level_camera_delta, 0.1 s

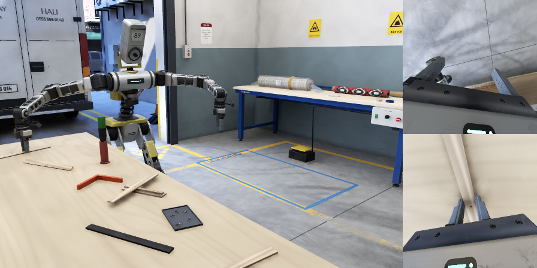R -987 532 1798, 0 100 0, 78 0 -63, 26. L 110 459 2042, 0 100 -1, 15 -1 -99, 110. Base. Camera 1306, 0 24 97, 100 1 0

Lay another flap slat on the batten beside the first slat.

R500500500500500500490 B500500500
